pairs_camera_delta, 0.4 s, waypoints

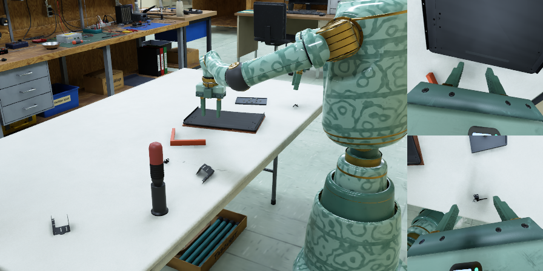R 415 -229 1951, -15 93 35, 11 -33 94, 80. L 29 -88 1724, 1 92 38, 95 11 -30, 51. Base. Camera 648, -2 -92 -38

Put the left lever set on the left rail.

R: position x=+1 y=+9 z=+4 grip=-13 | base forward=+0 left=+0 turn_left=+0.0
